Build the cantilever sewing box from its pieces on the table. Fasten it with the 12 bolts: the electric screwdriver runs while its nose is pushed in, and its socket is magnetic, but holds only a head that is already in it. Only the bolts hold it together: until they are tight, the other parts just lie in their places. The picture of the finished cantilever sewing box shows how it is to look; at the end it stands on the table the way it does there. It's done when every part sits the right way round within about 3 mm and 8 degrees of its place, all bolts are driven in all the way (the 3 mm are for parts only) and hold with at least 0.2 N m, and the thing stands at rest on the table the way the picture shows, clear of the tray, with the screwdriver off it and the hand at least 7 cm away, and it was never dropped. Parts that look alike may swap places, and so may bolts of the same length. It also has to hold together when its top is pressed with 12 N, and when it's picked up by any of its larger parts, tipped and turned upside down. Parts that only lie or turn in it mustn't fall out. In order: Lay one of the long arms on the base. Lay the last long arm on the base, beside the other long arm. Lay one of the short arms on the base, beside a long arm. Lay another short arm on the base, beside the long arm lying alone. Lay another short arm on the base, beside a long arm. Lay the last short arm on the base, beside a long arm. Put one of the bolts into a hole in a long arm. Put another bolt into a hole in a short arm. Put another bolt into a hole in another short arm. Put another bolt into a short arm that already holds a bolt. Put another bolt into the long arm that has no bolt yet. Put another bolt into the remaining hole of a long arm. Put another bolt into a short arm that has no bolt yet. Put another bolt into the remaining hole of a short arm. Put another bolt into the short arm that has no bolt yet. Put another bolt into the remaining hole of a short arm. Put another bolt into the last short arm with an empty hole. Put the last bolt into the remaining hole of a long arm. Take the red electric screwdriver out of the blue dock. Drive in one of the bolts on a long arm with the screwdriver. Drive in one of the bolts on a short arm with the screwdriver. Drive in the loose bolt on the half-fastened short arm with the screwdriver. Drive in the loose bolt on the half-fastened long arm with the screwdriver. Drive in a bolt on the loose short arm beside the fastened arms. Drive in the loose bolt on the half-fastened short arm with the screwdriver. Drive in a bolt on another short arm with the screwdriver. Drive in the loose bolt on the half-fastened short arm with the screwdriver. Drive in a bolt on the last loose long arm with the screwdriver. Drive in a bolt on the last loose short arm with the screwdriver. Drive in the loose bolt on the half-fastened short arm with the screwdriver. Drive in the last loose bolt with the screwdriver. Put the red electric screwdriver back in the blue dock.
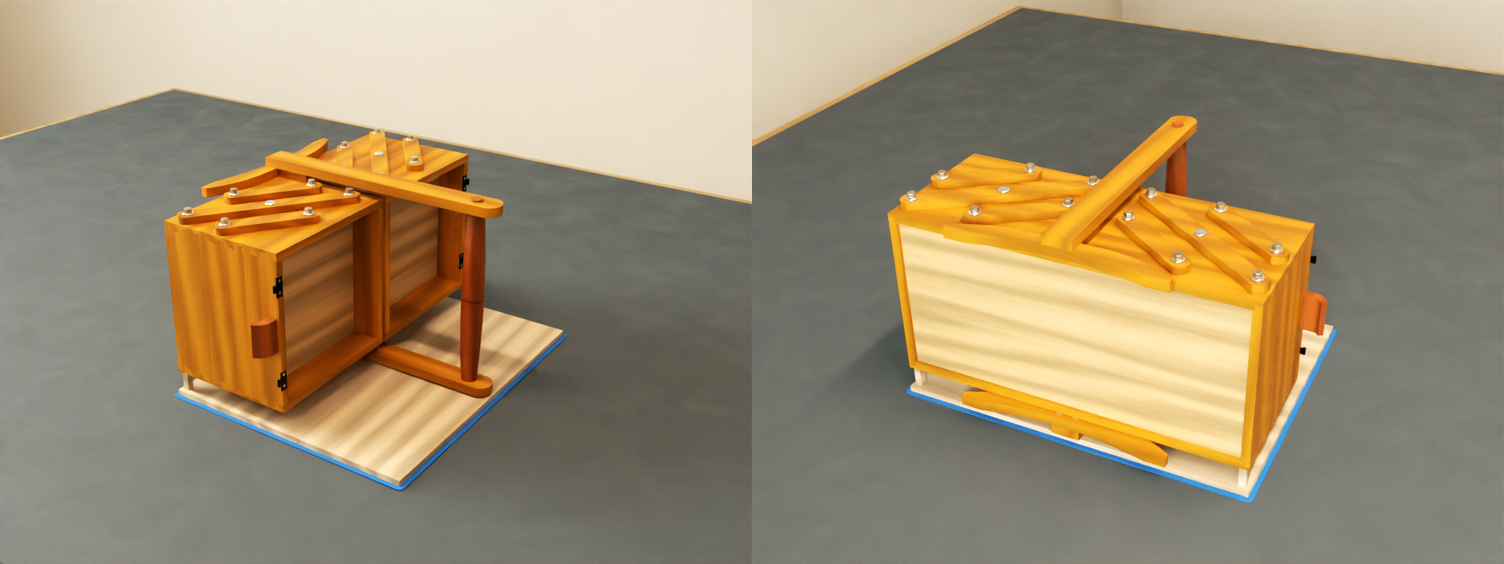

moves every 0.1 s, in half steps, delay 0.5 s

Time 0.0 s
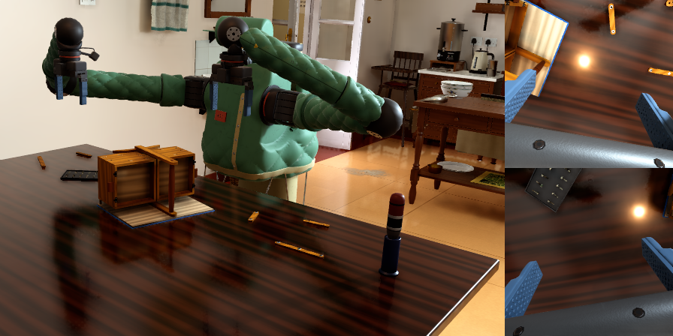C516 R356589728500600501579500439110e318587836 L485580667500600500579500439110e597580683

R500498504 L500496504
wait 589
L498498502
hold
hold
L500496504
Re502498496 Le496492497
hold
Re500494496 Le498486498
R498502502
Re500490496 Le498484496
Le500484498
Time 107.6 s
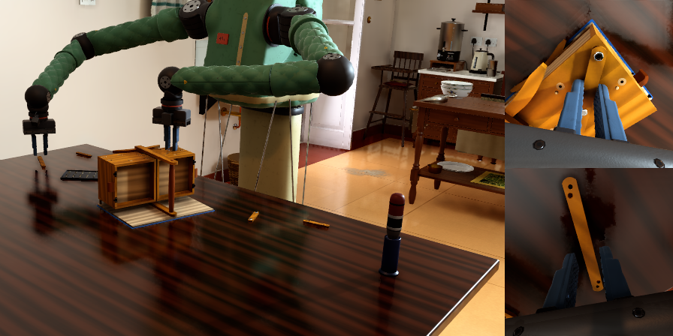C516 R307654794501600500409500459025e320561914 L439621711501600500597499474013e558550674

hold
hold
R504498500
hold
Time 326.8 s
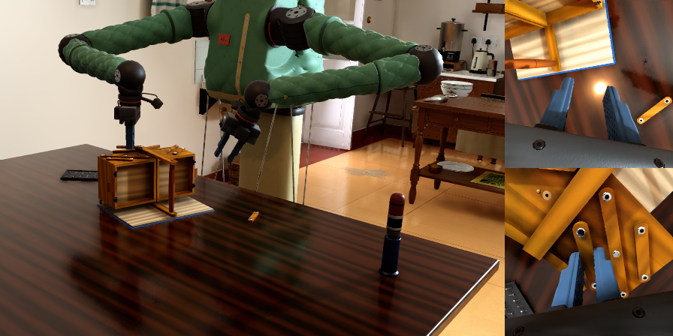C516 R411616690500600501505501400013e342553797 L482619678459591510590539520034e625541700

L548570494493522479500e480518488
L538564497496512486500
L522550497
L512534499
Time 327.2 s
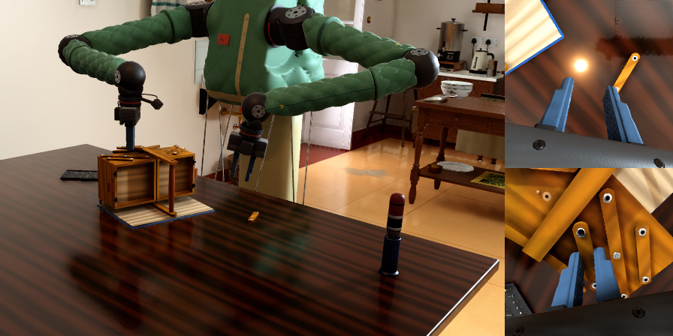C516 R411616690500600500505500400013e342554797 L496633675486599503598515489034e623544699

L504514500
L500502502
hold
hold
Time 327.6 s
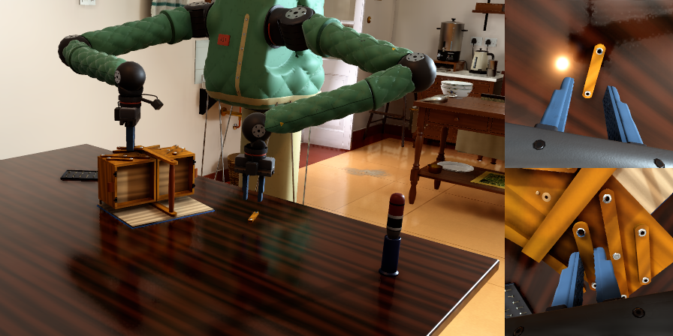C516 R411616690500600500505500400013e342554797 L505648673500600500597500474034e621547698

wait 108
R498504502500500502500
R498512504
R498514504498500502500
R498512504
R498508502
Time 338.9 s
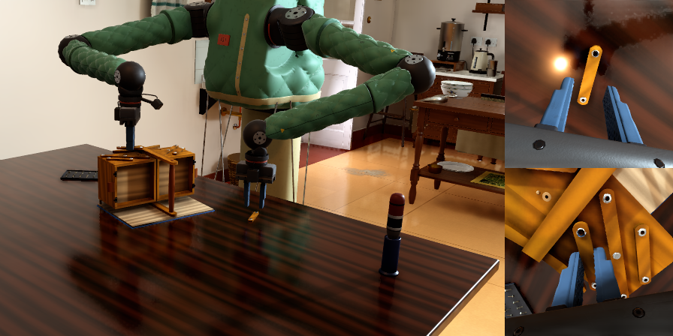C516 R411616690500600500505500400013e342554797 L506651672500600500597500474034e620548698

R500504502
R500502502
R500502502
R500502502
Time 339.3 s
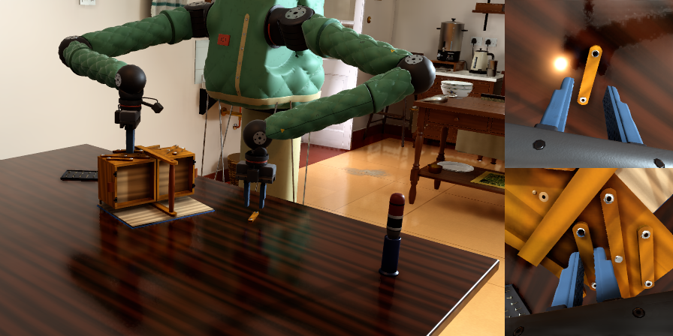C516 R410619690499600500505500400013e342555797 L506652672500600500597500474034e620548698

hold
R502500504500500500500
R500500504
hold
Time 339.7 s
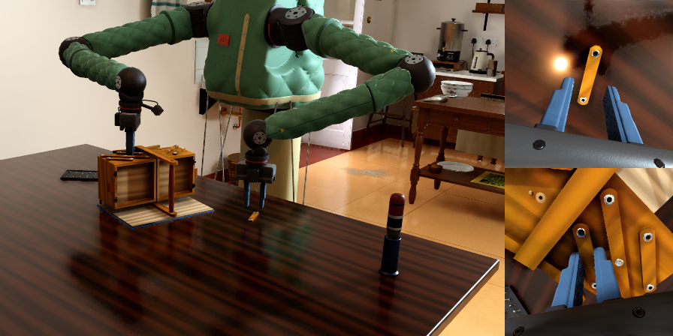C516 R410620690499600500505500400013e343556797 L506651672500600500597500474034e620548698

R498502504
hold
R500502502
hold
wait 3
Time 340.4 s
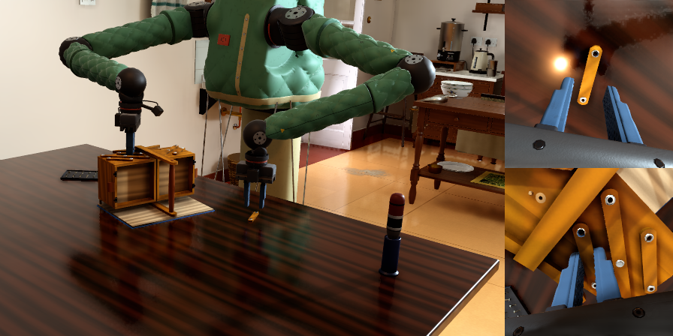C516 R410621690499600500505500400013e343556797 L506652672500600500597500474034e620548698

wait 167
L500498502500500500491
L500516502
L500536502500502500500
L500540502
L500532504
L500518504498500500500
hold
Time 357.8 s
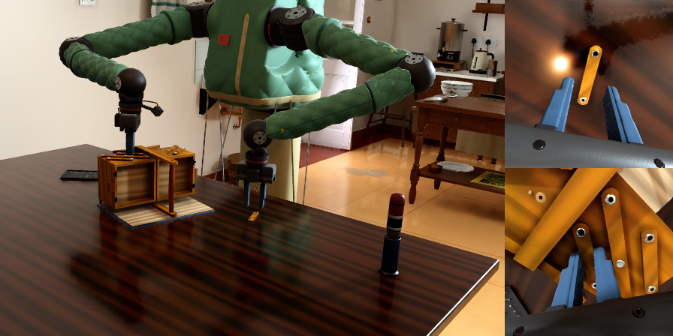C516 R410621690499600501505501400013e343556796 L506652672500600500597500474034e620548698

L500498502500500500475
hold
hold
hold
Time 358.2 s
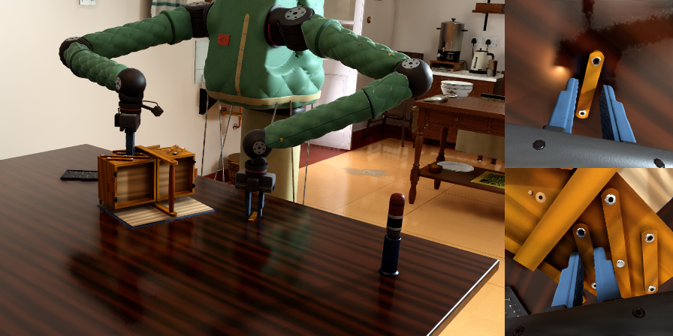C516 R410621690499600501505501400013e343556796 L506659672500600500596500473025e618552697

hold
hold
hold
hold
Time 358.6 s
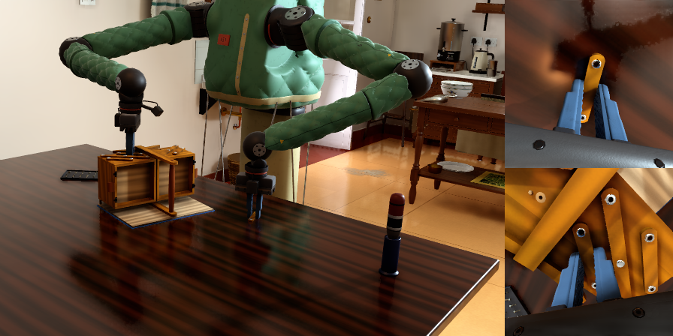C516 R410621690499600500505501400013e343556796 L506660672500600500596500473013e618552697

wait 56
R500502502500500500514
R500502502500500500507
hold
hold
hold
hold
R498498504 L500494502
R497482508 L497474504
R490464519498502500500 L489450507
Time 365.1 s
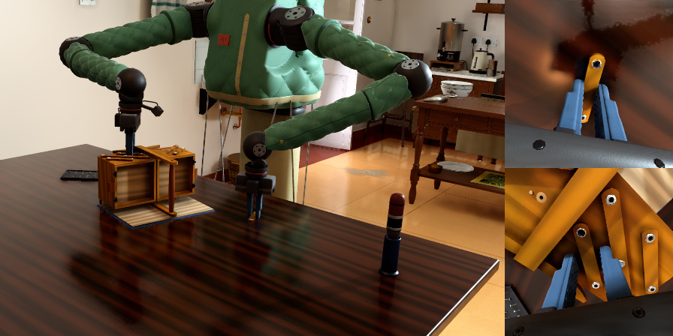C516 R410621690499600501505501400021e343556796 L506660672500600500596500473013e618552697

R471460544492510499500 L474426515
R452472566488520497500 L456414521
R439490580483532494500 L439410528e465496474
R441502580477540491500 L431416530
R443510575476542489500 L429424531
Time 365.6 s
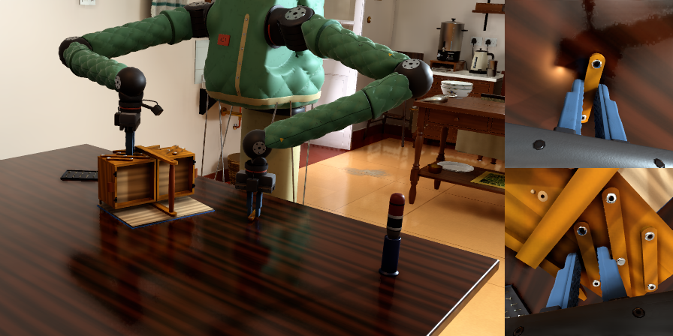C516 R410619690499600501505501400020e342556797 L506657672500600500596500473013e619551697

R442512573476544487500 L427428531
R444516571476544485500e464530621 L423434533
R445524575476544485500 L418438538
R445524575478542483500 L414440541
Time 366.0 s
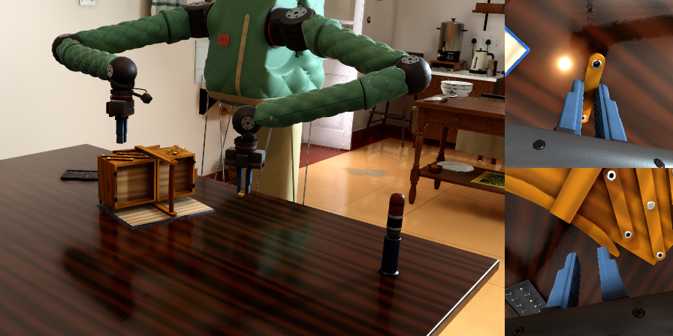C516 R400615704501599490487490401020e331555812 L496640677500600500596500473013e616549695

R445528575477540479500 L414442541
R443528575477540477500 L408444539e401510462
R447530575477540475500 L406452538
R448530573477538473500 L406460540
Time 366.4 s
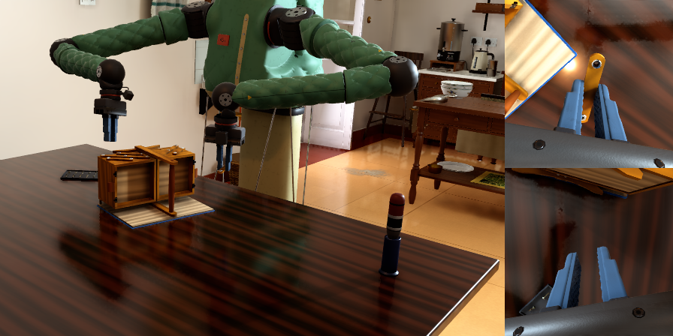C516 R388618719504596471455476414020e321561840 L480626683500600500596500474013e606550689

R450536571479538472500 L406468542
R450538569478536470500e514506617 L406476542e384512476
R449542565478534468500 L410490541500500500500
R451548564480532468500 L424508535
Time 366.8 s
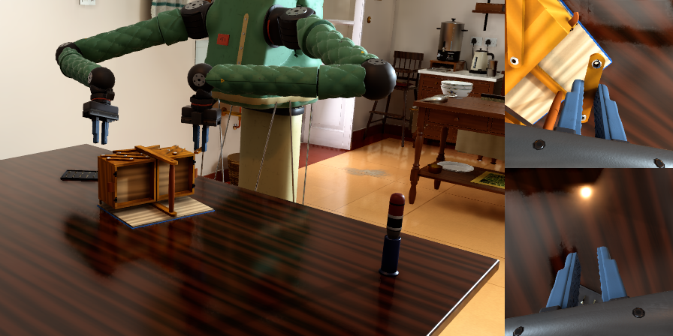C516 R376624734507589454428473436020e317567870 L461614691500600500596500474013e589552681

R459554561482530470500 L441528527
R470558548485522476500 L467536514
R478558535490514485500 L489534507
R488550520495508493500e507512507 L500520500
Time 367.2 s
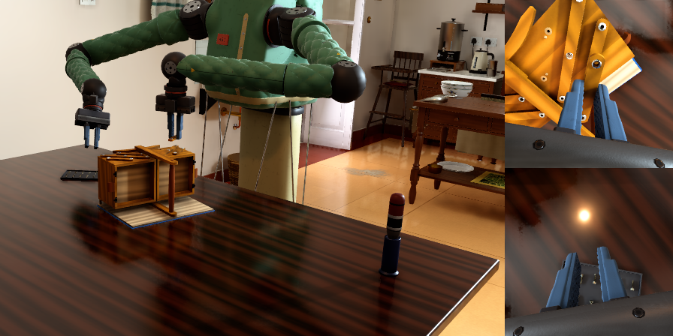C516 R365632749510578439409483462020e319570898 L441608700501600500596499474013e567554676

R495538509
R498520502
hold
hold
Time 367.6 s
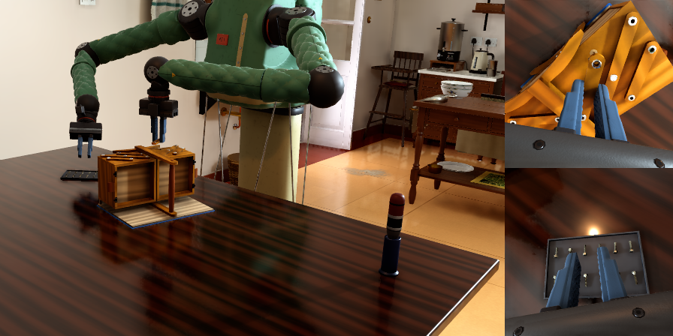C516 R356644760513568428402499482020e324570918 L430614705501600500596499474013e552559675

hold
R504498500
hold
hold
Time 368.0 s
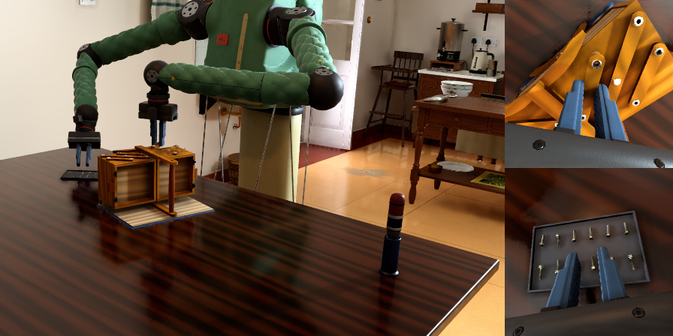C516 R354652762512567426401501484020e325572920 L429616705501600500596500474013e552560675

hold
hold
hold
hold
hold
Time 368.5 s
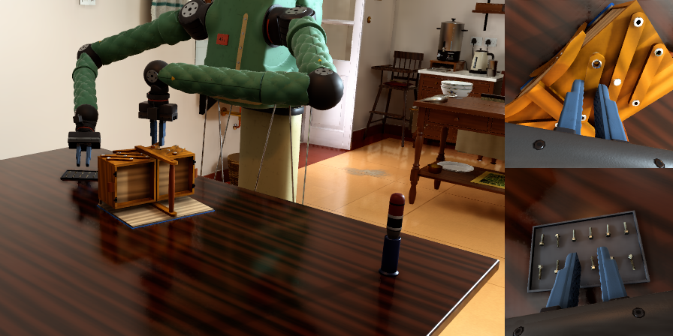C516 R354652762512567427401500484020e325572920 L429616705501600500596500474013e552560675

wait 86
L504502502
L504510502
L502514502
L502514502
L502510500
L502508500
L502504500
L502502500
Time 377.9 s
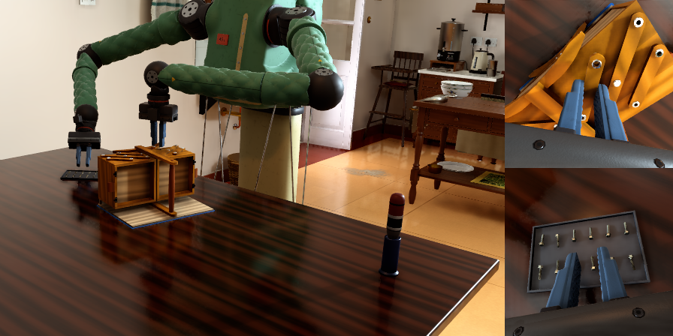C516 R354652762512567427401500484020e325572920 L430617705501600500596500474013e552561675

L502500500
L502500502
hold
L504500503
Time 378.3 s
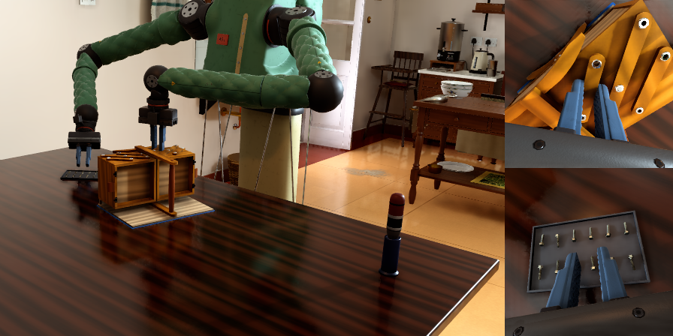C516 R354652762512567427401500484020e325572920 L429620705501600500596499474013e552562676

L502500504
hold
L500500502
L502502502e490498499
